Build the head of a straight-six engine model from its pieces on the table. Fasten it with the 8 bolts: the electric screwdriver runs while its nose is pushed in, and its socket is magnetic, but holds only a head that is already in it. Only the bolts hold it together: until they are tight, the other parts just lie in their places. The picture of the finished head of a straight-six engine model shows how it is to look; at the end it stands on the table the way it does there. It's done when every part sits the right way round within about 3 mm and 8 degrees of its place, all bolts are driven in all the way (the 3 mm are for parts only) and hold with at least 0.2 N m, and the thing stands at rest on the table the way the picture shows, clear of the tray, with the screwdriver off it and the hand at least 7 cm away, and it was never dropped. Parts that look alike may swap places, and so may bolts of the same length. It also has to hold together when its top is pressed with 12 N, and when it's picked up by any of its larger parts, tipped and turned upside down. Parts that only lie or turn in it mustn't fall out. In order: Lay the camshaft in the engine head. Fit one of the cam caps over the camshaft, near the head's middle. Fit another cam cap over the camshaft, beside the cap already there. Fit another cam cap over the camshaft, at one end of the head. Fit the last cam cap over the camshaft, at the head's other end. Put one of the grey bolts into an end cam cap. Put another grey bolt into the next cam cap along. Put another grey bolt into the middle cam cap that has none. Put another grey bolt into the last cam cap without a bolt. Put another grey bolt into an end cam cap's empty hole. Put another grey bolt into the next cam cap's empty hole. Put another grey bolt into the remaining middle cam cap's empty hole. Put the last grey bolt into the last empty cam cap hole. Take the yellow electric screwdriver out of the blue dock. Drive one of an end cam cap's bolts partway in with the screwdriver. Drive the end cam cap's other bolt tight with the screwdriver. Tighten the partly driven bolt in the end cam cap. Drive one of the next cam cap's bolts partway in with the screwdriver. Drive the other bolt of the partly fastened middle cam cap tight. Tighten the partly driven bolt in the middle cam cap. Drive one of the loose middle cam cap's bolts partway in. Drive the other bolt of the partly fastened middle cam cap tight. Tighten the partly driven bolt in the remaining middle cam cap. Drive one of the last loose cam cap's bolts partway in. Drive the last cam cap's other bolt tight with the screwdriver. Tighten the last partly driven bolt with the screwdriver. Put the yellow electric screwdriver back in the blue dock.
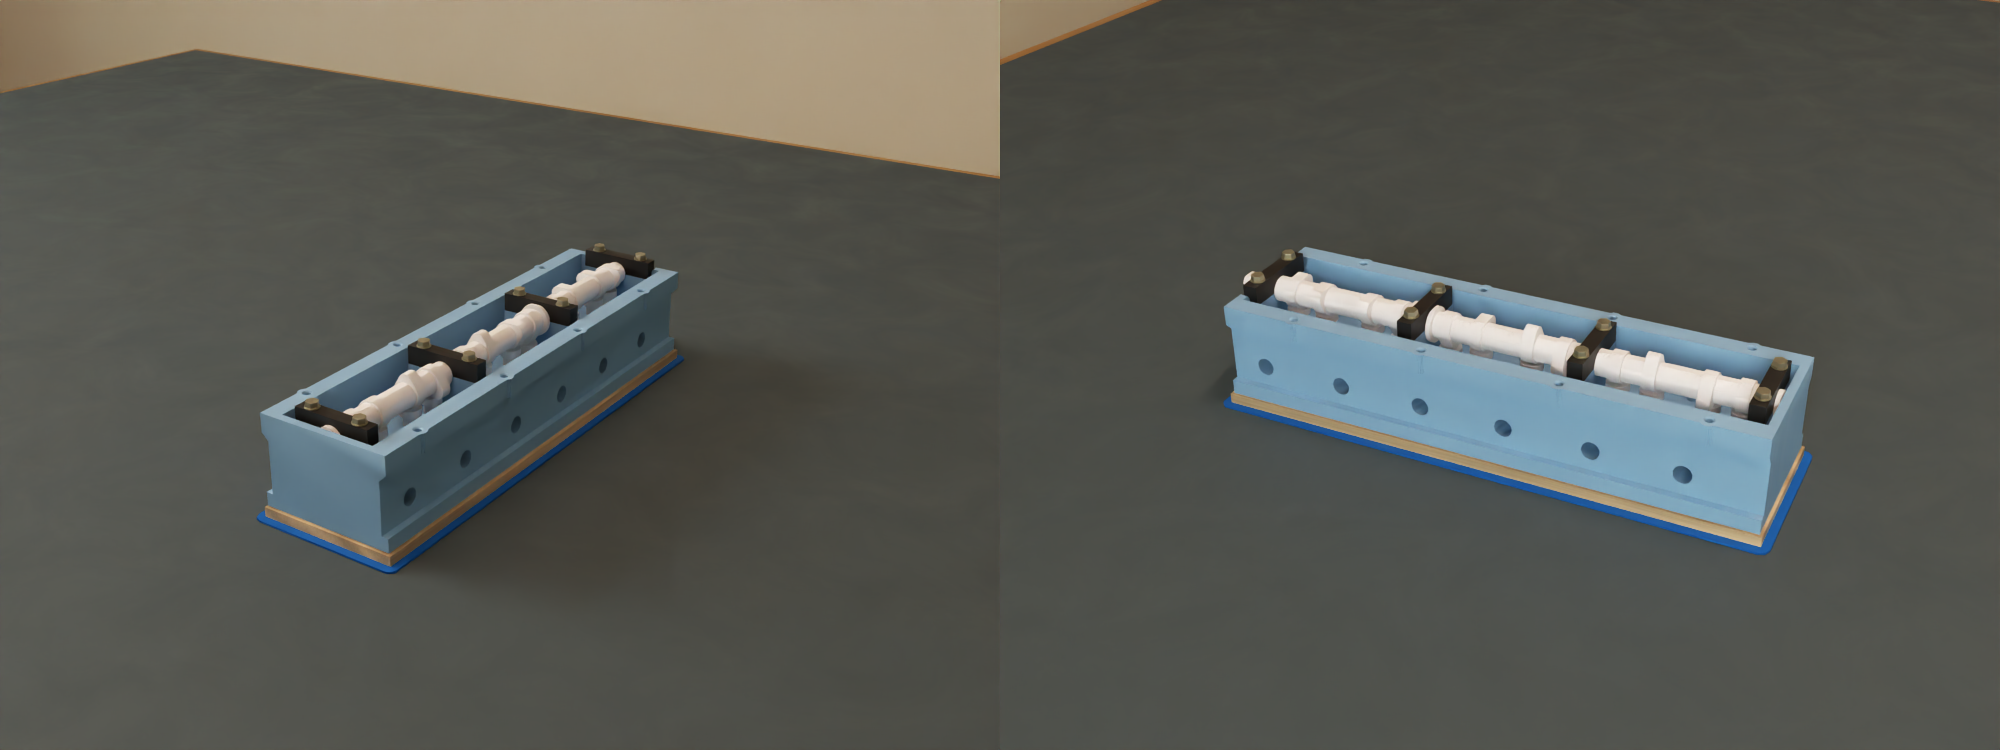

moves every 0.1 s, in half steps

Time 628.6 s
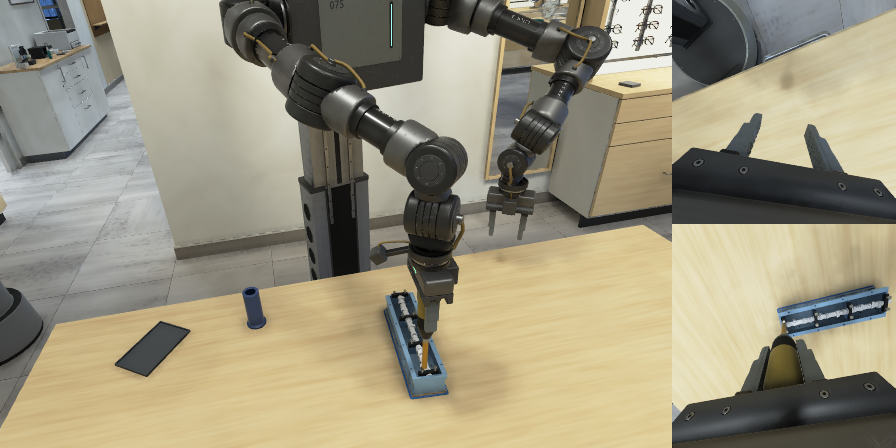C531 R531643394500600500490500599035e489548432 L602664492500600500592500461060e642558521

R497504501
R500504500
R500504500
hold
hold
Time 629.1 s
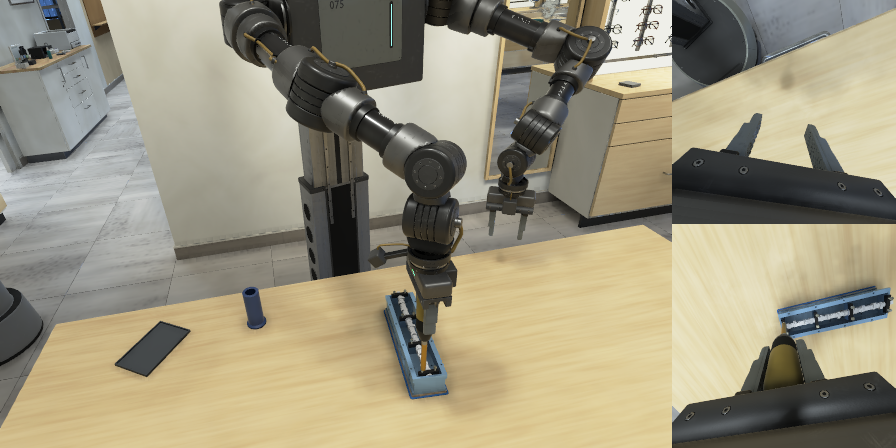C531 R530644394500600500490500599035e490549432 L602664493500600500592500461060e642558521

R499500502500514500500
R500500500500530500500
R500500500500538500500
R500500500500540500500
R500500500500540500500
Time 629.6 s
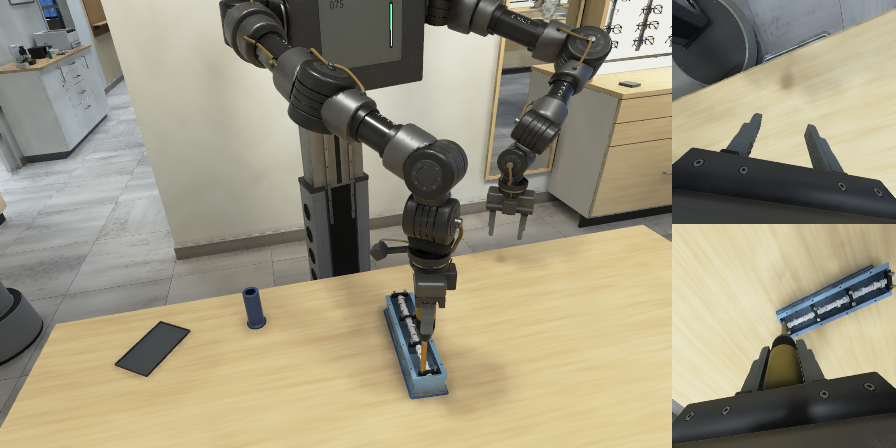C531 R530644394500600500515500599035e490550433 L602664493500600500592500461060e642558521

R500500500500540500500
R500500500500540500500
R500502500500538500500
R500502500500526500500
hold
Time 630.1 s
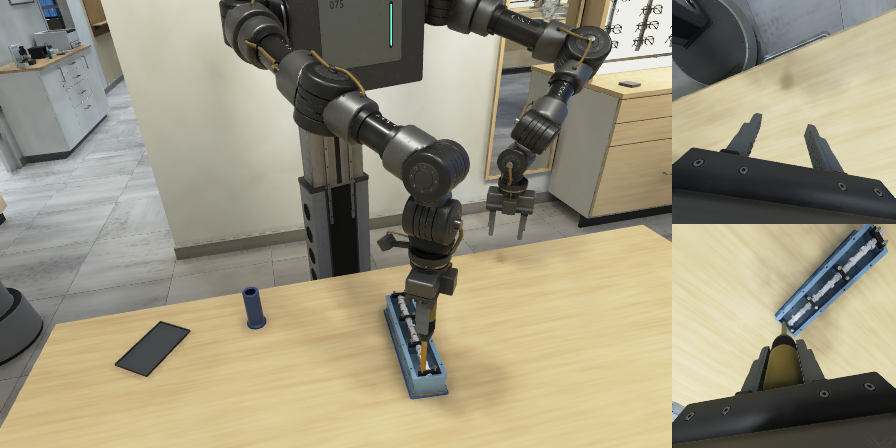C531 R530644394499600500545501589035e492552434 L602664493500600500592500461060e642558521

R499502502501488498500
R500502500501470498500
R500502500501462498500
R500502500500458500500
R502502501500458500500
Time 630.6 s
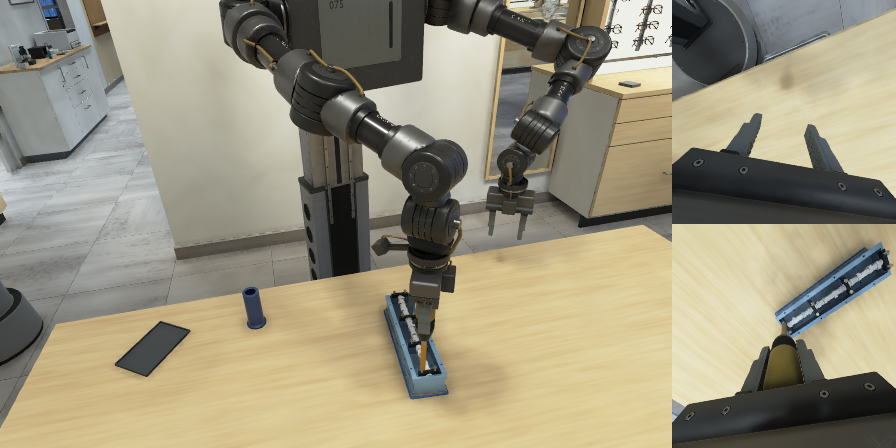C531 R530644394500600500524500597035e491551433 L601664493500600500592500461060e642558521

R502502501500458500500
R500502500500458500500
R501502498500460500500
R501500498501472498500
hold
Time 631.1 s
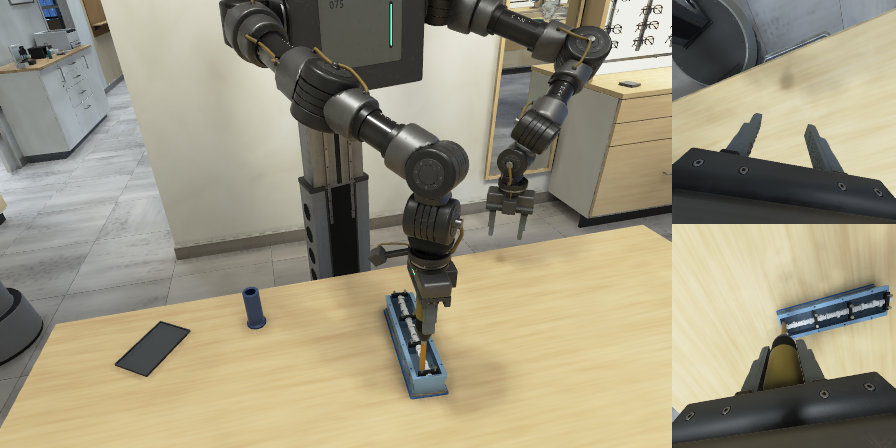C531 R530644394499600500491499600035e491550433 L602664493500600500592500461060e642558521

R500502500
R500502500
hold
hold
hold
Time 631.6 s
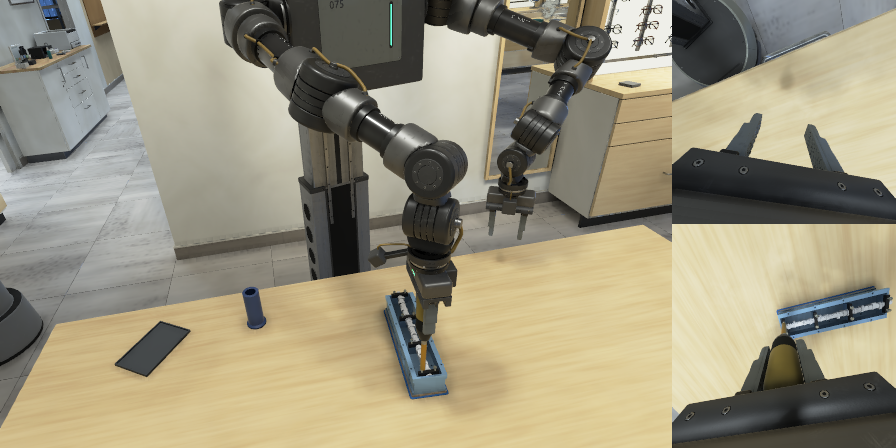C531 R530644394500600500490500600035e491550433 L602664493500600500592500461060e642558521

hold
hold
hold
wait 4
R500500500
R500496500
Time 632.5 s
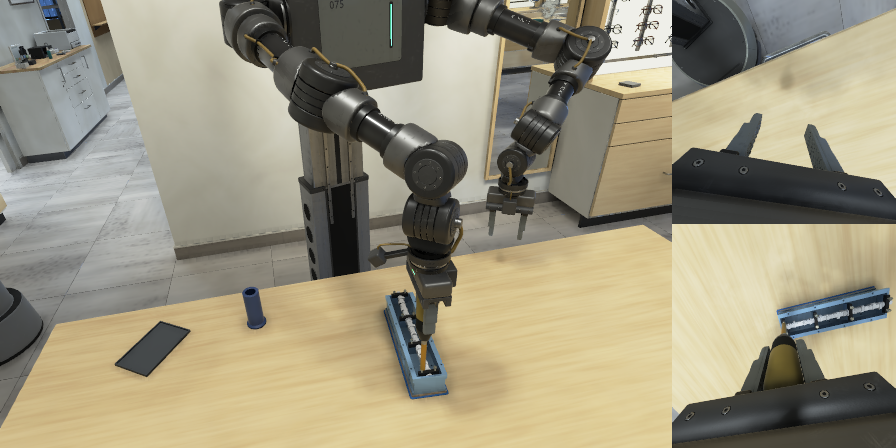C531 R530644394500600500490500599035e491550433 L602664493500600500592500461060e642558521

R501490498
R503484497
R507480498
R510482501
R511486500
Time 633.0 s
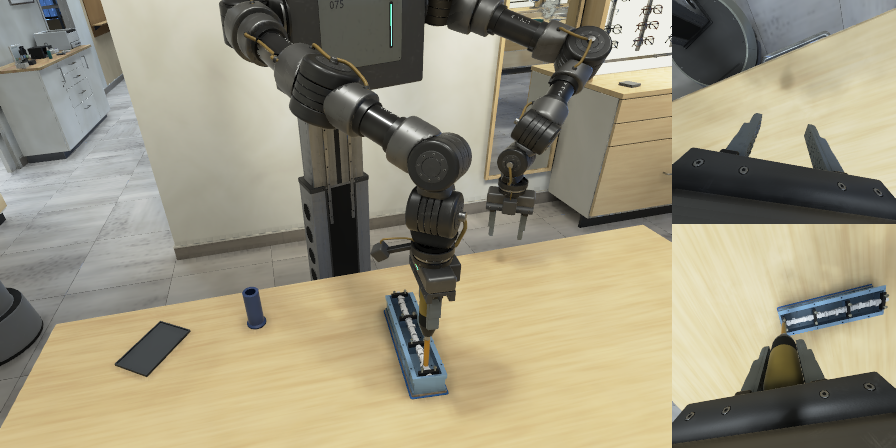C531 R532641394500600500490500599035e491548433 L602664492500600500592500461060e642558521

hold
R504496499
hold
hold
hold
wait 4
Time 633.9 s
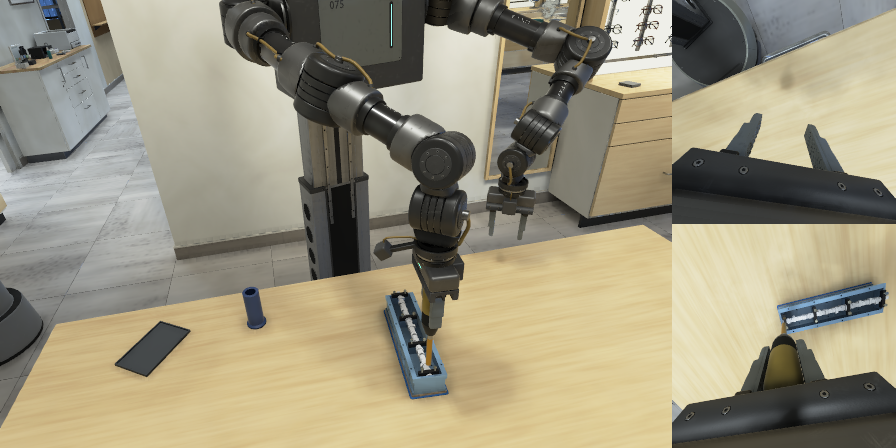C531 R533640393500600500490500599035e493548434 L602664492500600500592500461060e642558521

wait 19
R497498501
R497500501
R494502500
R494504500
R491504501
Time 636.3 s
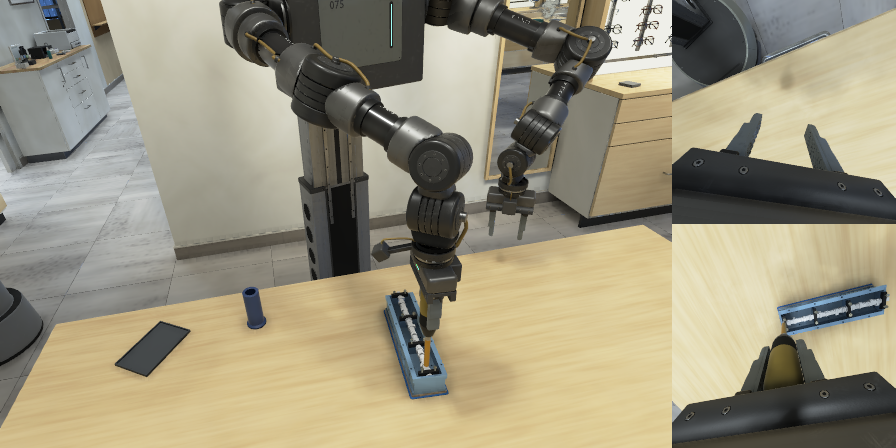C531 R532641393500600500490500599035e492548433 L602664492500600500592500461060e642558521

R493506502
R493506502
R496506501
R497506501
R497504501
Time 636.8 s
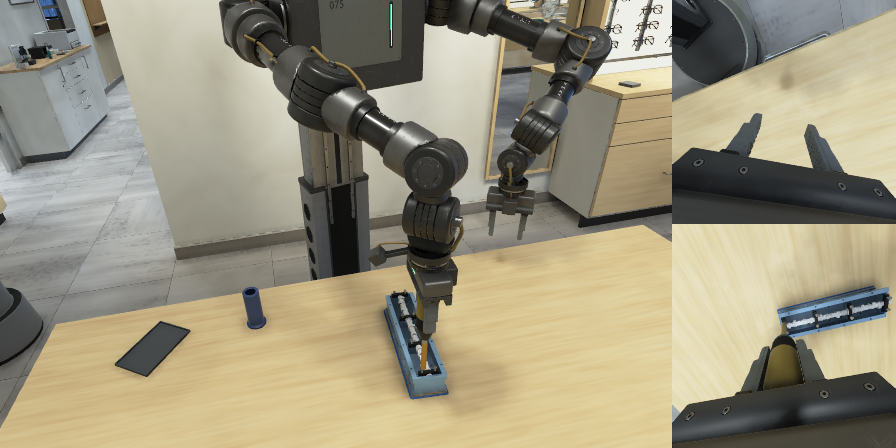C531 R530643394500600500490500599035e490549433 L602664492500600500592500461060e642558521

R499504502
R500502500
R500502500
R500502500500502500500
R499502502500516500500
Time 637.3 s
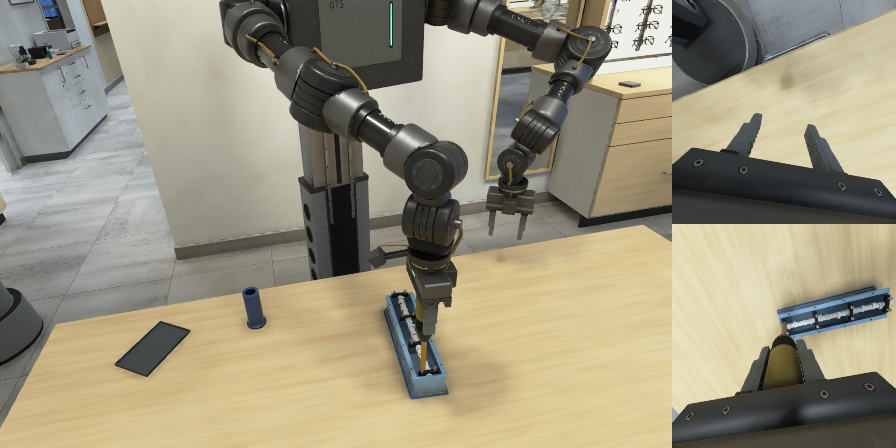C531 R530644394500600501490499600035e491550433 L602664493500600500592500461060e642558521

R500502500498530499500
R501502498498538499500
R501500498500540500500
R501502498500540500500
R501500498498540499500
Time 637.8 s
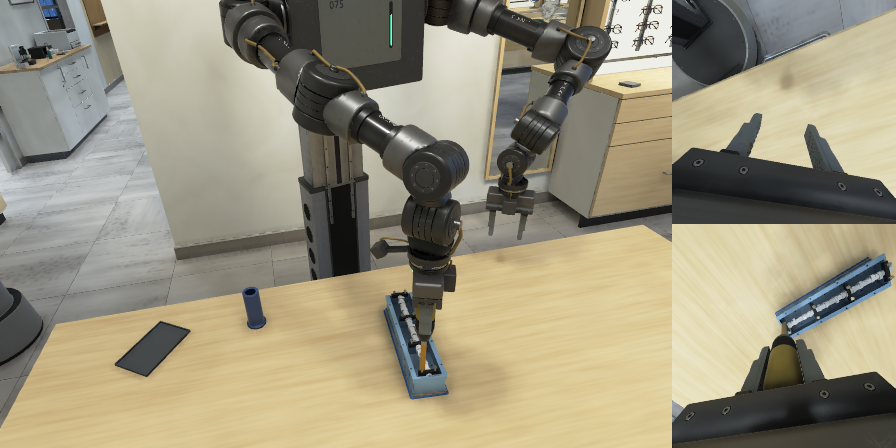C531 R530644394500600501523500597035e492551434 L602664493500600500592500461060e642558521

R500502500498540499500
R498502499500538500500
R498502499500524500500
R499502497500506500500
R501502498500484500500
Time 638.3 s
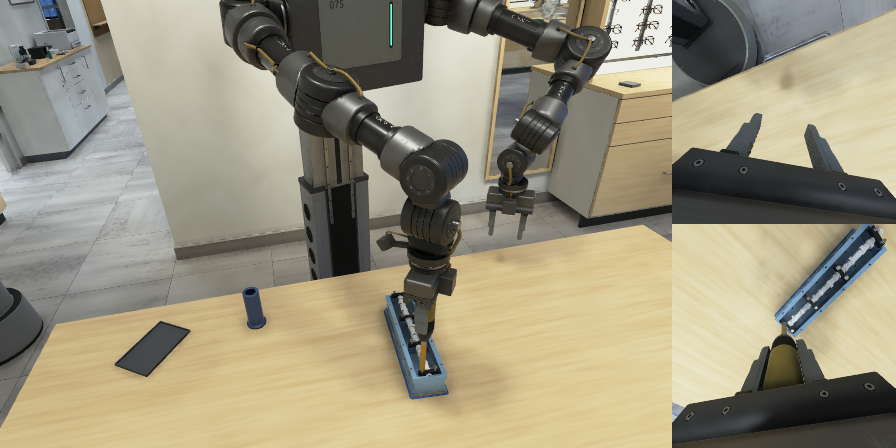C531 R530644394500600500546500589035e492552434 L602664493500600500592500461060e642558521

R500500500500468500500
R500500500498460499500
R501502498498460499500
R501502498500460500500e504490501
R501502498500460500500
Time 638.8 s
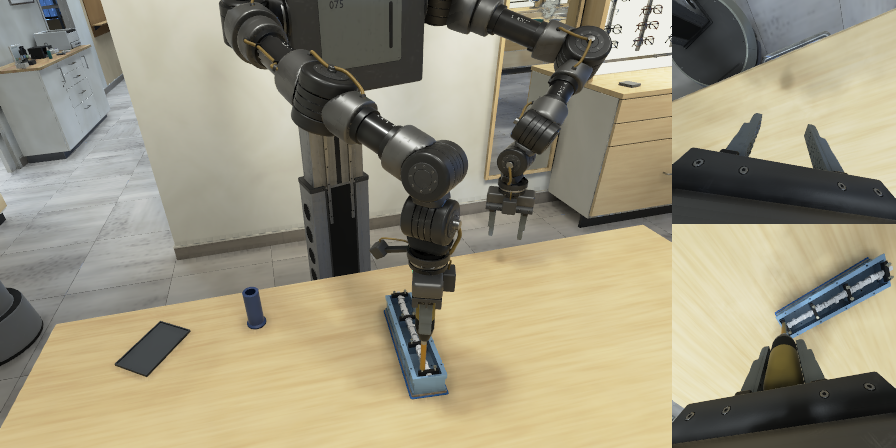C531 R530644394500600501515499599035e491551434 L601664493500600500592500461060e642558521

R501502498497458501500
R501502498498462499500
R499502497498476499500
hold
hold
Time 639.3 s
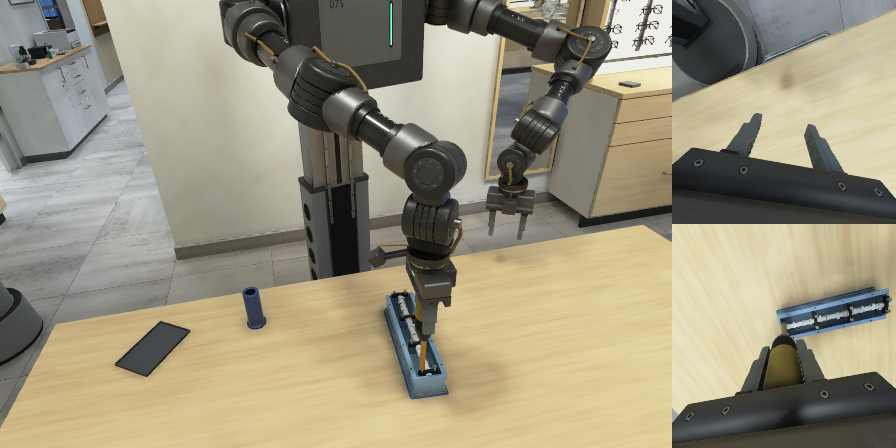C531 R530644394500600501489499599035e490549433 L602664493500600500592500461060e642558521

hold
hold
hold
hold
hold
hold
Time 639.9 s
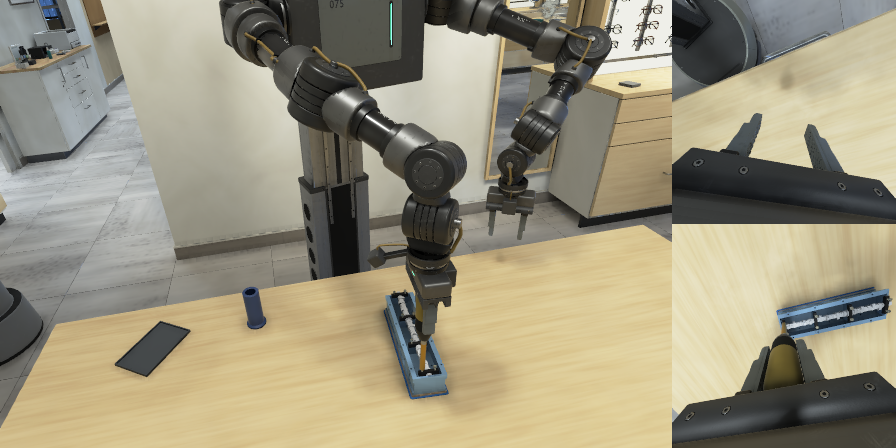C531 R530644394500600501489499599035e491549433 L602664493500600500592500461060e642558521

hold
hold
hold
hold
R499500497
R501498498
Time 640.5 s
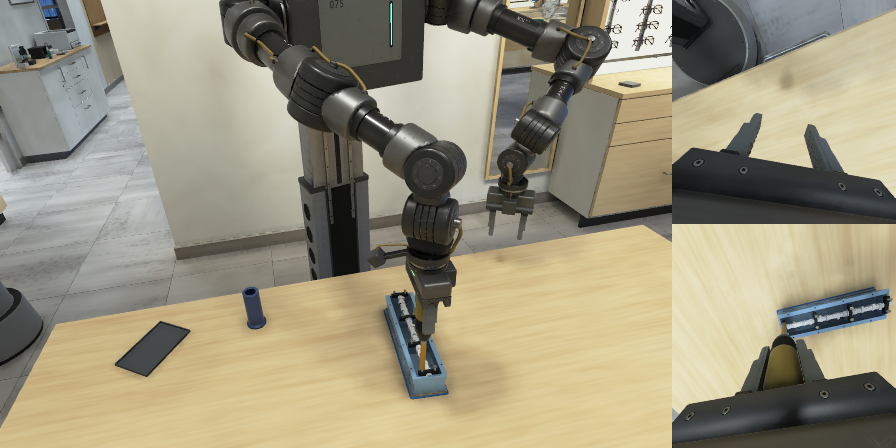C531 R530644394500600500489500599035e490549433 L602664493500600500592500461060e642558521

R501494498
R503488499
R506482500
R508480501
R511484500
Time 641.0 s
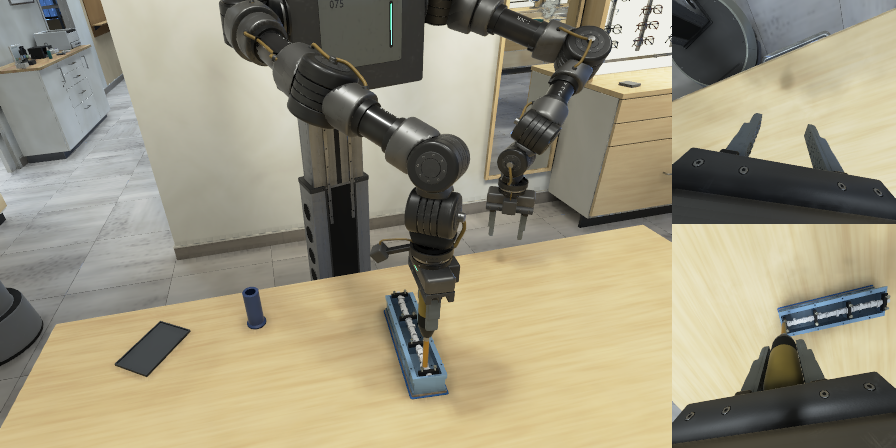C531 R531642394500600500490500599035e491548432 L602664492500600500592500461060e642558521

R509490499
hold
hold
hold
R500496500
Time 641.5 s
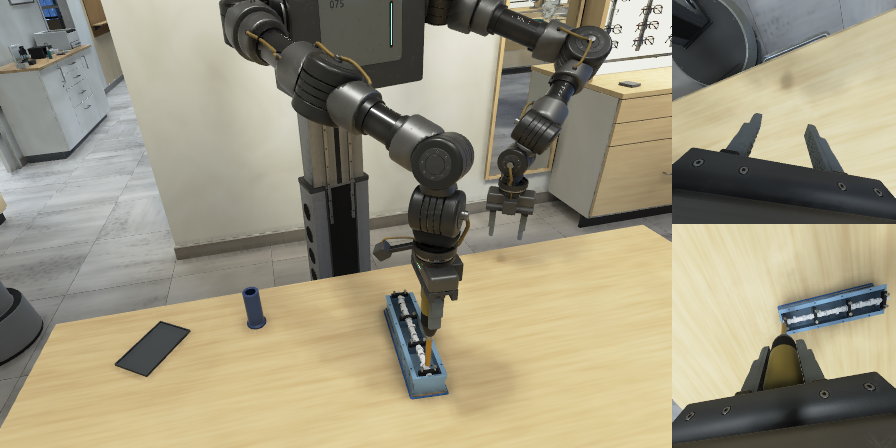C531 R532641393500600500490500599035e492547433 L602664492500600500592500461060e642558521

hold
hold
hold
hold
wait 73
R497500501
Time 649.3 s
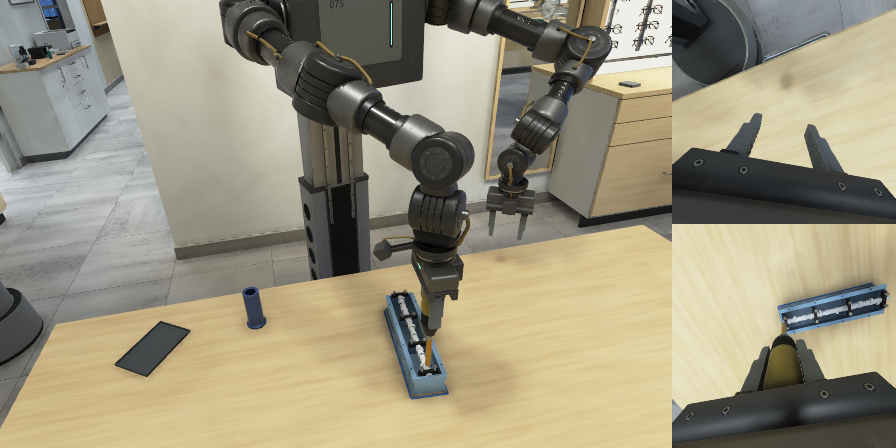C531 R532641393500600500490500599035e493547433 L602664492500600500592500461060e642558521

hold
R495502502
R494504504
R492506504
R492504504
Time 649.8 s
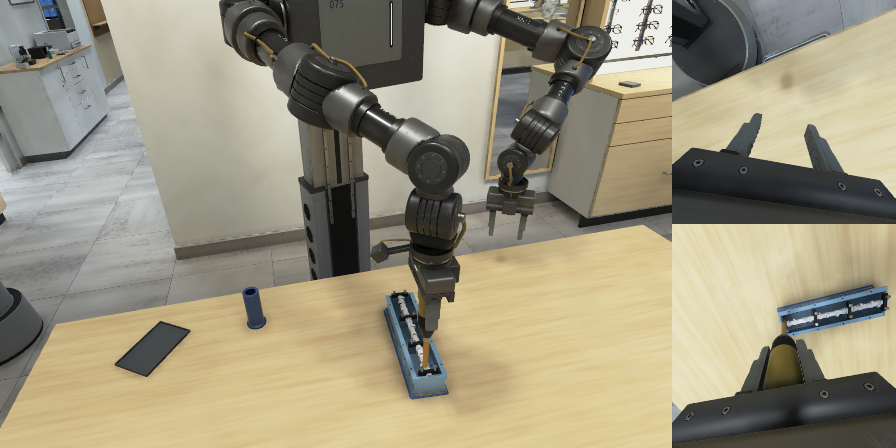C531 R531642394500600500490500599035e491548432 L602664492500600500592500461060e642558521

R492504504
R494506504
R495506502
R497504501
R500502500
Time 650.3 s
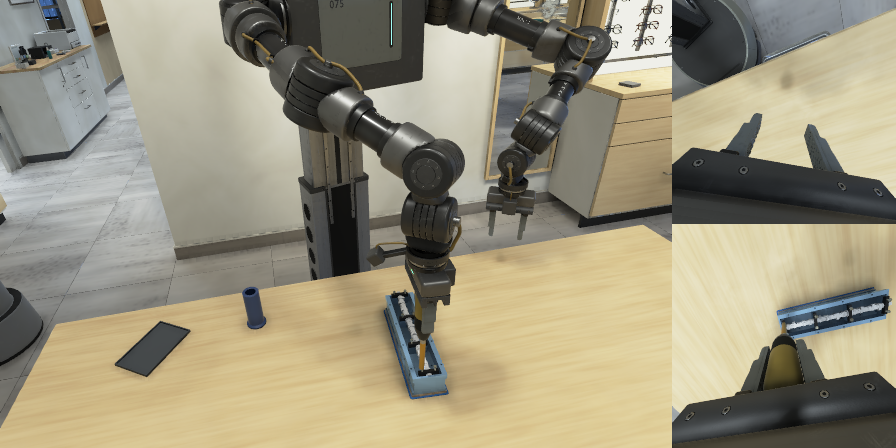C531 R530644394500600500490500599035e489549432 L602664492500600500592500461060e642558521

R501504503
hold
hold
R498502499500514500500
R498502499500530500500
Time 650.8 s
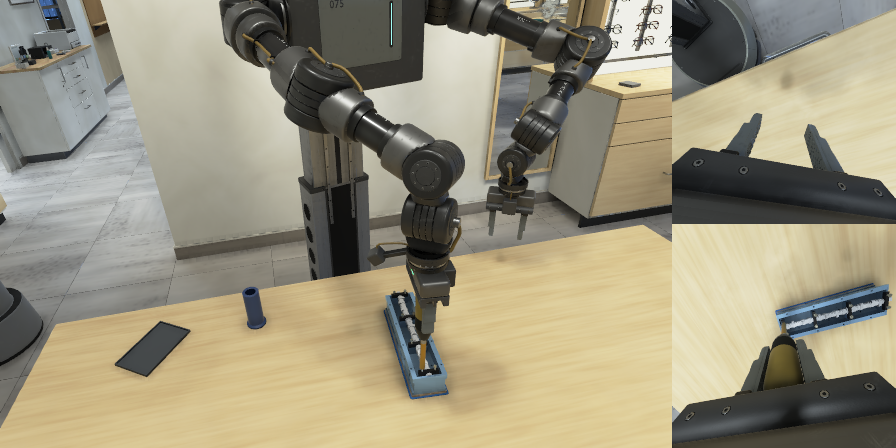C531 R530644395500600500493500600035e489549432 L602664493500600500592500461060e642558521

R498500499499538502500
R501500498499540502500
R501500498499540502500
R500500500497540501500
R498500499498540499500
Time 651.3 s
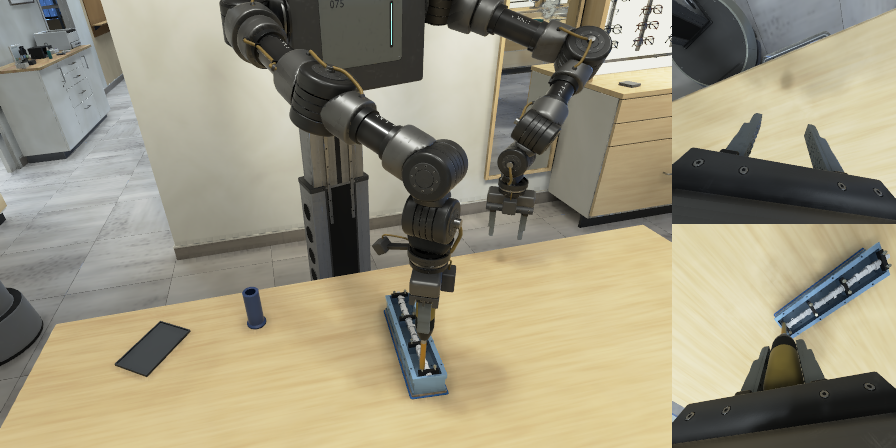C531 R530644395499600500532500595035e490551433 L602664493500600500592500461060e642558521

R499500497500538500500
R499500497500526500500
hold
R501500498498488499500
R499500497498472499500
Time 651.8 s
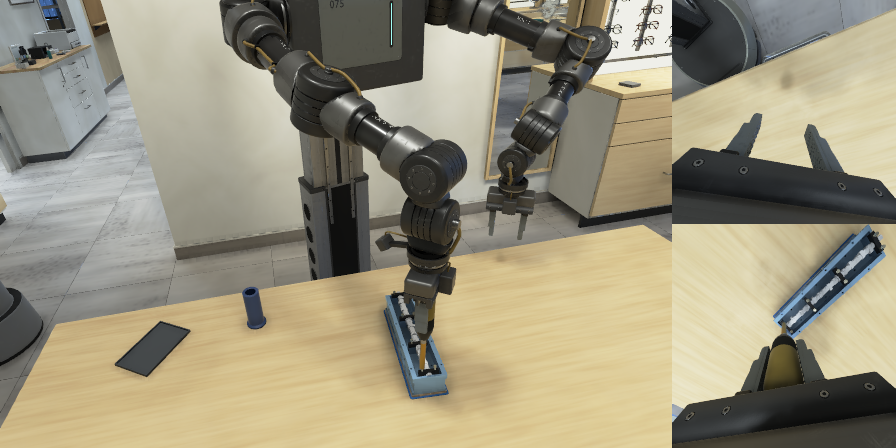C531 R530644395500600500541500591035e490552433 L602664493500600500592500461060e642558521

R499500497498462499500
R499500497500460500500
R501500496499458502500
R501500496497460501500
R501502498497460501500
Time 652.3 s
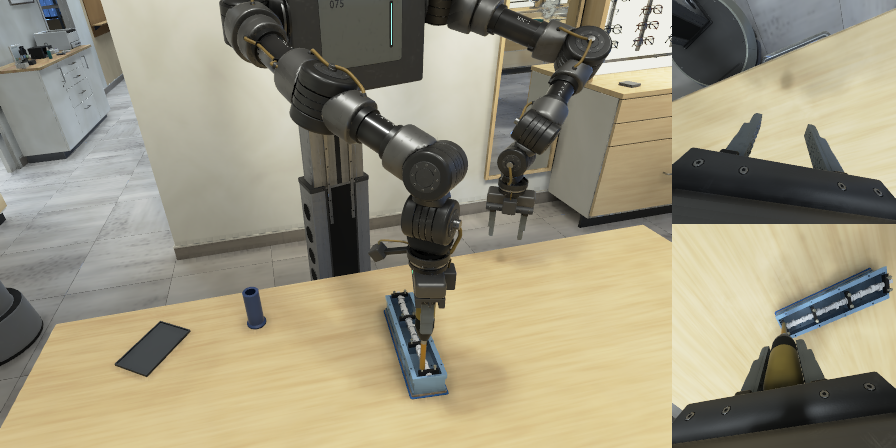C531 R530644394500600501509499600035e491551433 L602664493500600500592500461060e642558521

R499502497498462499500
R499502497498474499500
hold
R501502496497498501500
hold
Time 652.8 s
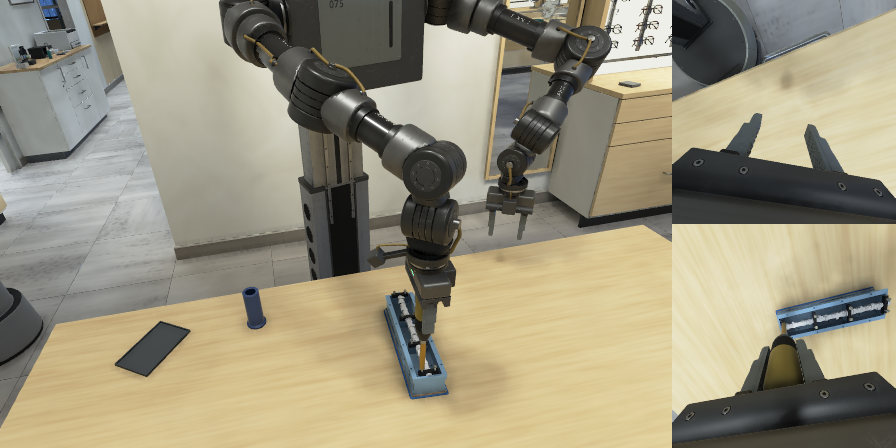C531 R530644394500600501490499599035e490550433 L601664493500600500592500461060e642558521

hold
R499502497498500499500
R499502497
hold
hold
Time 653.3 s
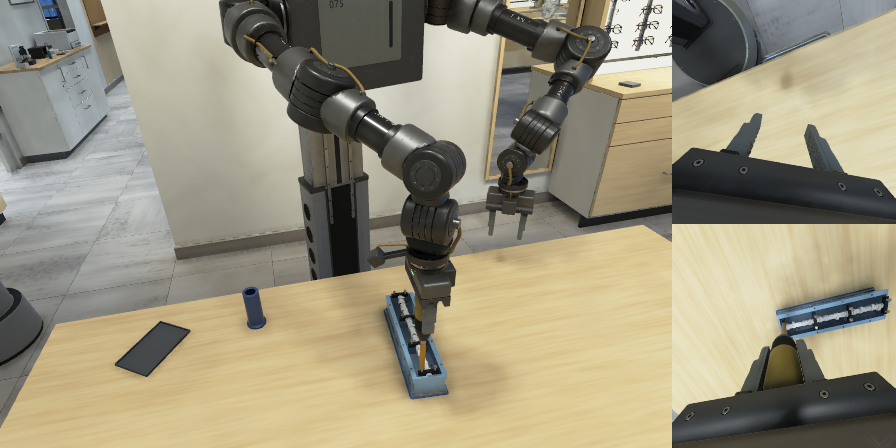C531 R530644394500600501489499599035e490550433 L601664493500600500592500461060e642558521

hold
hold
hold
hold
hold
R501500498
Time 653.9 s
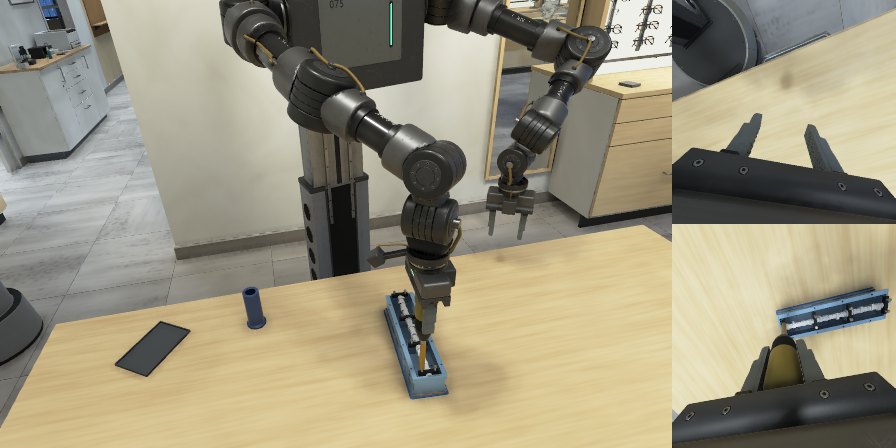C531 R530644394500600501490499599035e490550433 L602664493500600500592500461060e642558521

R501498496
R503492497
R505488498
R506482500
R508480501
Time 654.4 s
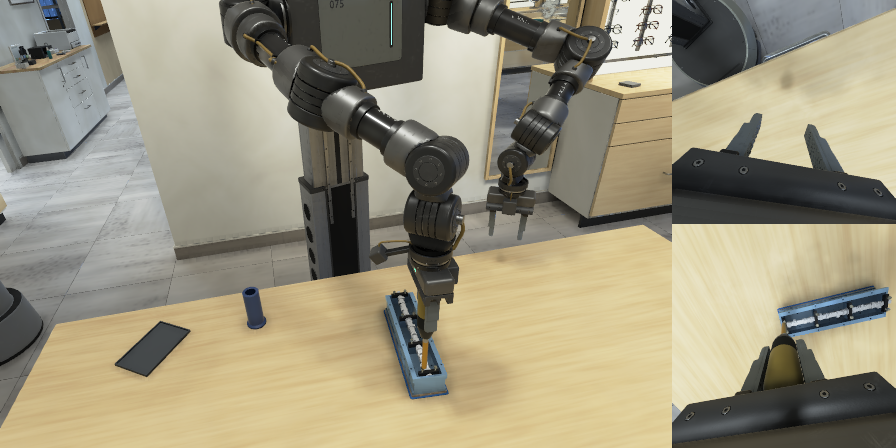C531 R531642394500600500490500599035e490549432 L602664492500600500592500461060e642558521

R508484501
R508490501
hold
hold
hold
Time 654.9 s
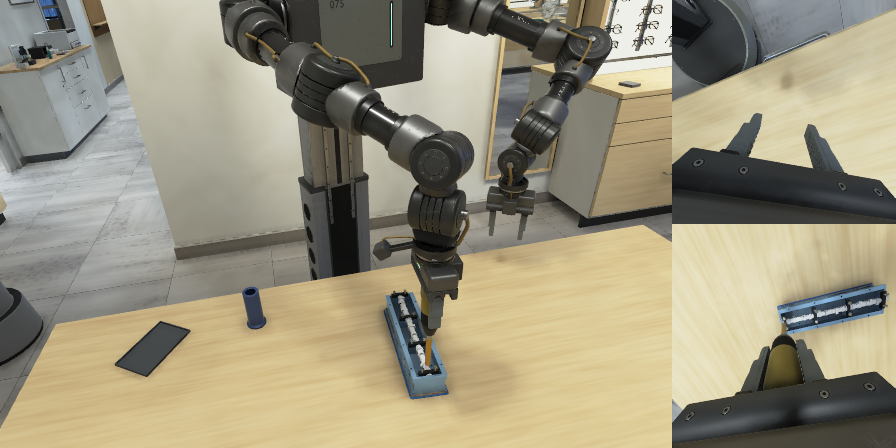C531 R532641394500600500490500599035e492548433 L602664492500600500592500461060e642558521

hold
hold
hold
hold
hold
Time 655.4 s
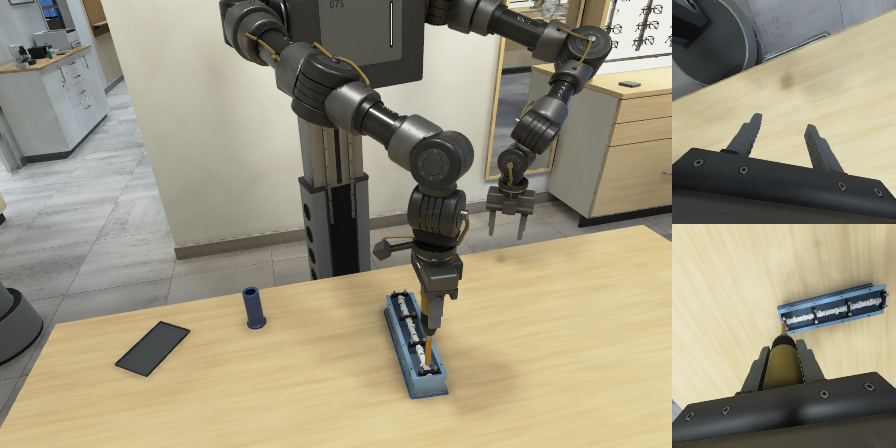C531 R532641394500600500490500599035e492548433 L602664492500600500592500461060e642558521

hold
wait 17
R497500501
R496502501
R493504502
R491506501
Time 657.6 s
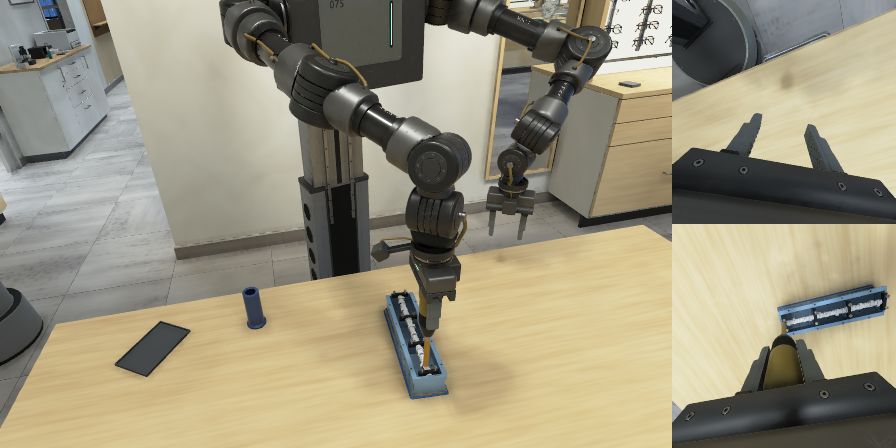C531 R531642394500600500489500599035e491548433 L602664492500600500592500461060e642558521

R491506501
R493506502
R495506502
R497506501
R500504500
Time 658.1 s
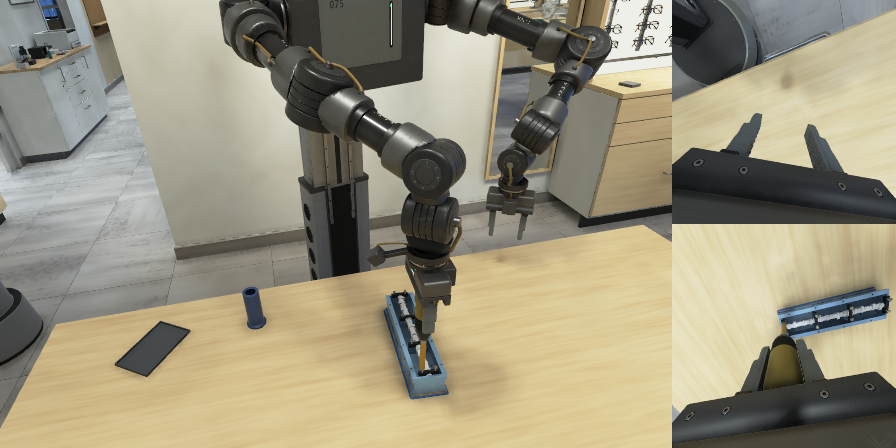C531 R530644394500600500490500599035e489549432 L602664492500600500592500461060e642558521

R502504501
hold
R500500500500506500500
R500500500500522500500
R500500500500534500500
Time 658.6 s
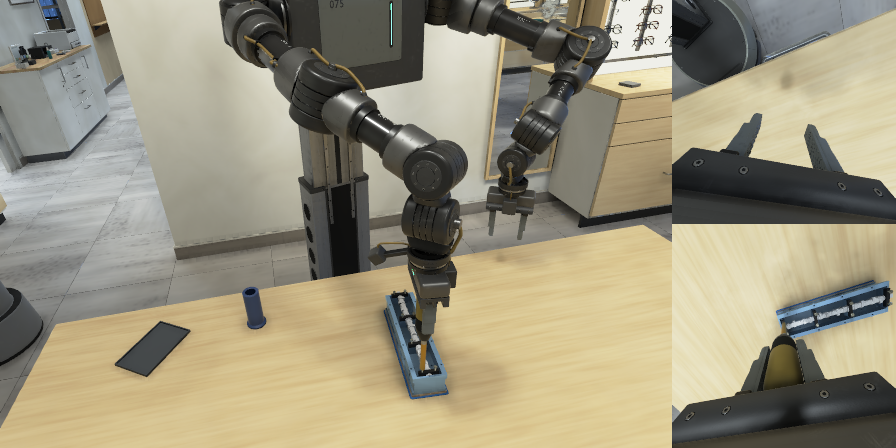C531 R530644394500600500500500600035e491550433 L602664493500600500592500461060e642558521

R500500500500540500500
R498500499500540500500
R500500500498540499500
R500500500498540499500
R500502500500540500500
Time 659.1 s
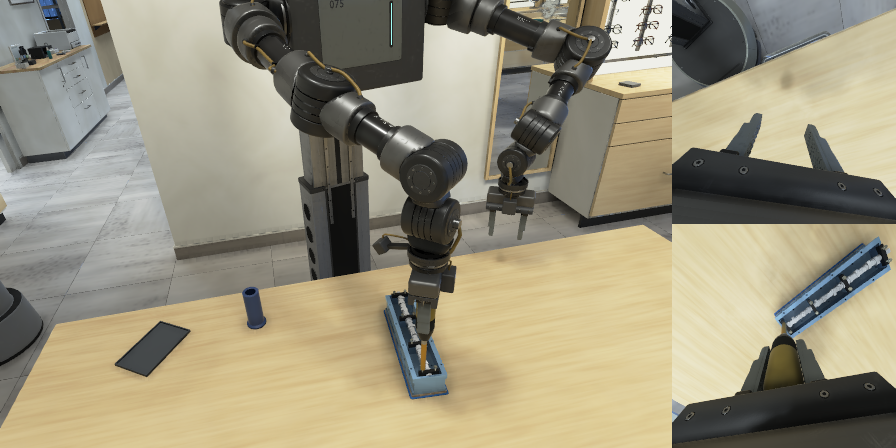C531 R530644394500600500532500595035e490552433 L602664493500600500592500461060e642558521

R498502499500534500500
R500500500500518500500
R500500500500500500500
R498502499500480500500
R498500499500466500500
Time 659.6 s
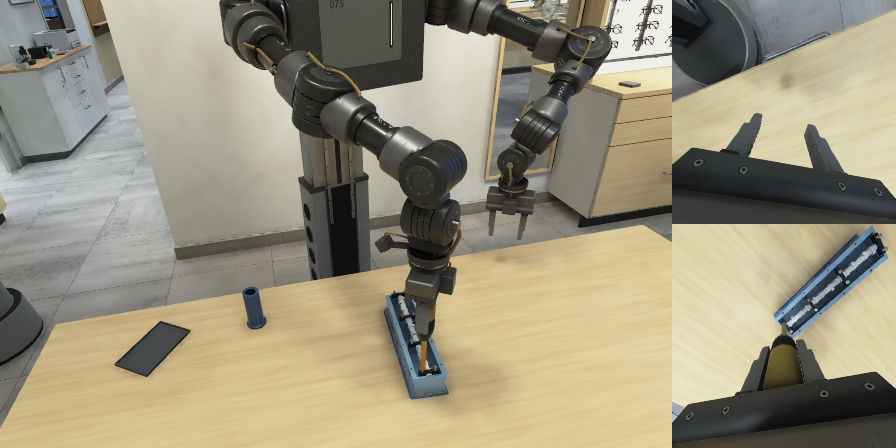C531 R530644394500600500538500593035e491552434 L602664493500600500592500461060e642558521

R498500499500460500500e501490498
R498500499499460502500
R500498500499458502500
R499498502500460500500
R499498502500460500500
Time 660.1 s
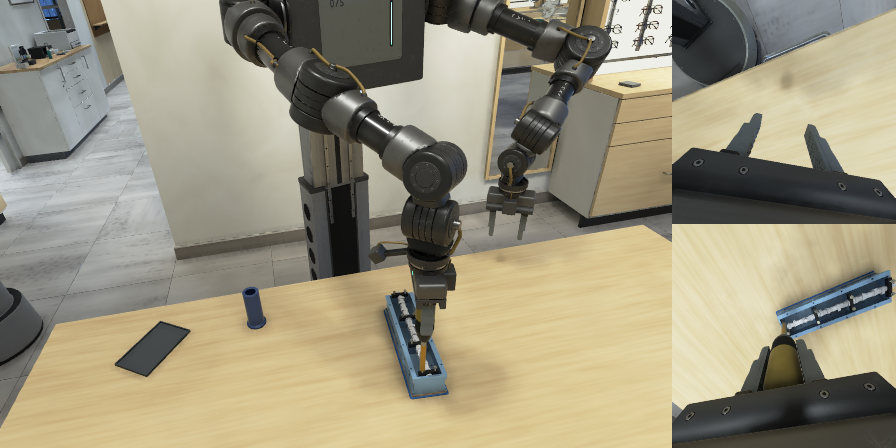C531 R530645394500600500502500600035e491550433 L602664493500600500592500461060e642558521

R500498500500466500500
hold
R500498500500494500500
hold
hold
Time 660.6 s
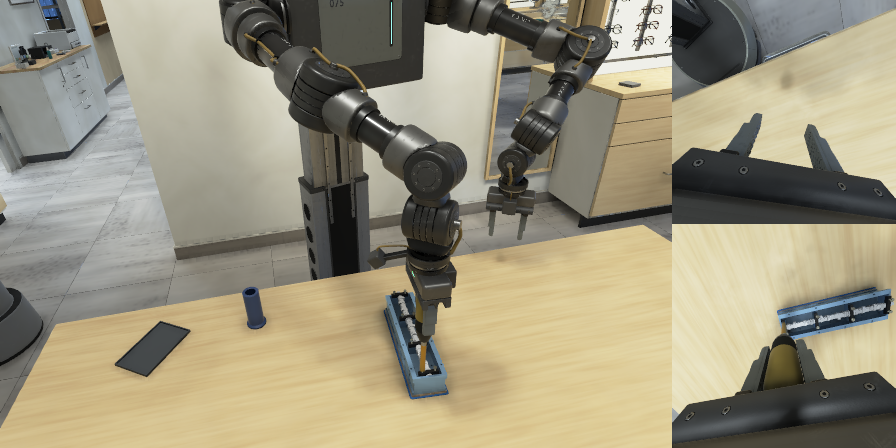C531 R530645394500600500489500599035e491550433 L602664492500600500592500461060e642558521

hold
hold
hold
hold
hold
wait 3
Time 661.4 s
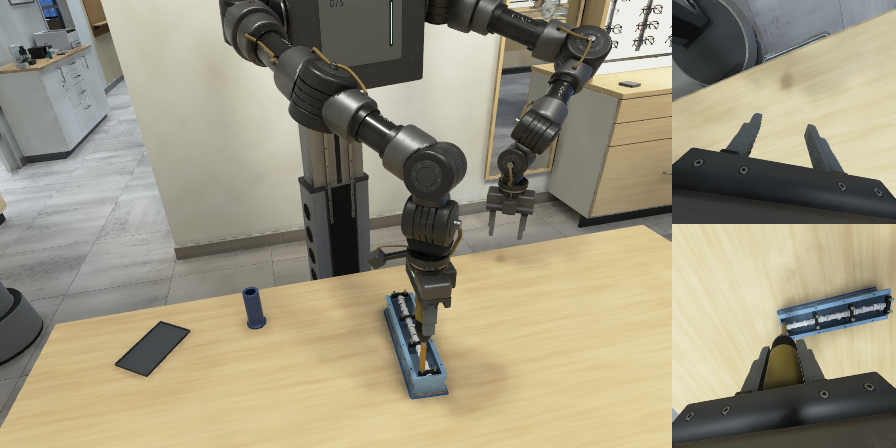C531 R530645394500600500490500599035e491550433 L602664492500600500592500461060e642558521

hold
hold
R500502500
R500504500
R499506502
hold
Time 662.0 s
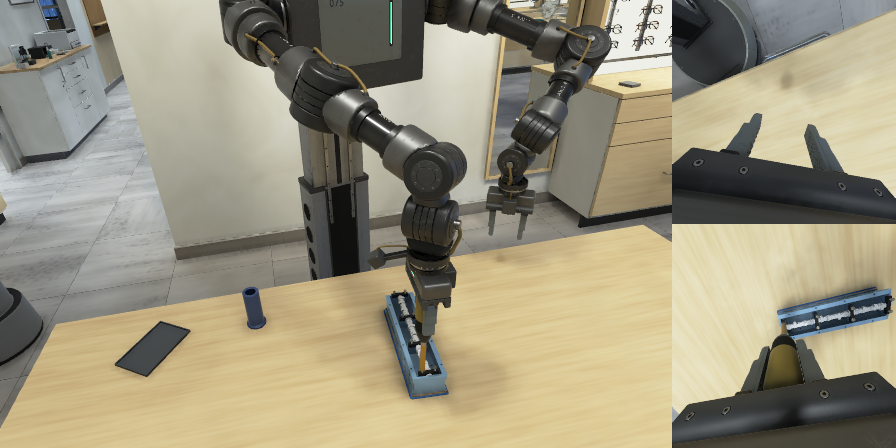C531 R530645394500600500490500599035e491550433 L602664493500600500592500461060e642558521

R500506500
R500506500
hold
hold
hold
R499506502
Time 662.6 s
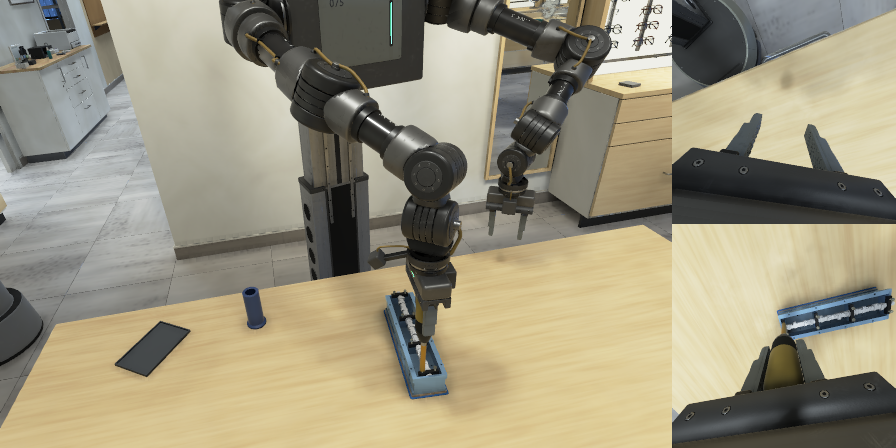C531 R530645394500600500490500599035e491550434 L602664493500600500592500461060e642558521

hold
hold
R500506500
hold
hold
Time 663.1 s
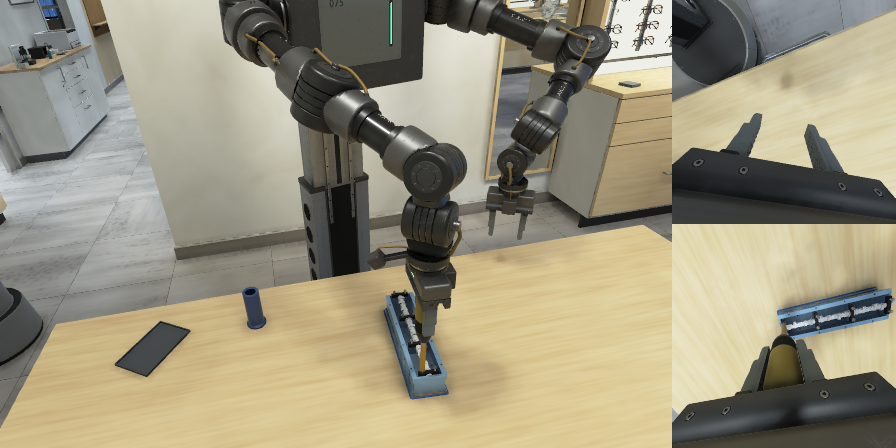C531 R530645394500600500490500599035e491550434 L602664493500600500592500461060e642558521

hold
hold
R500508500
hold
hold
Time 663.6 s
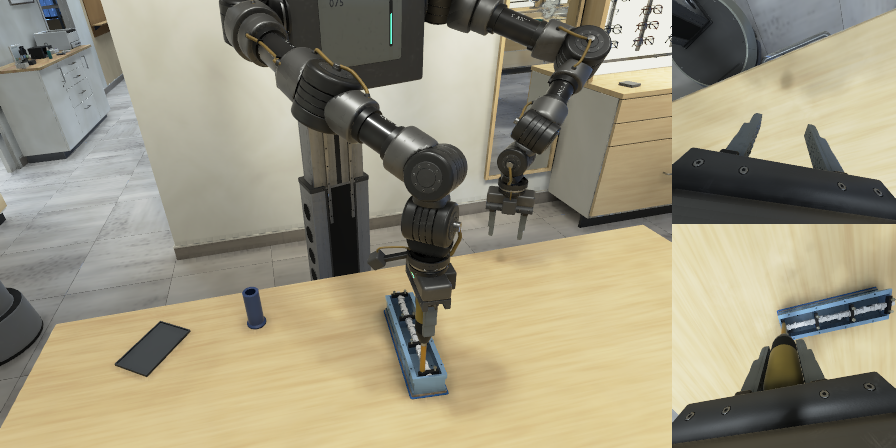C531 R530645394500600500490500599035e492551434 L602664493500600500592500461060e642558521

hold
hold
hold
hold
hold
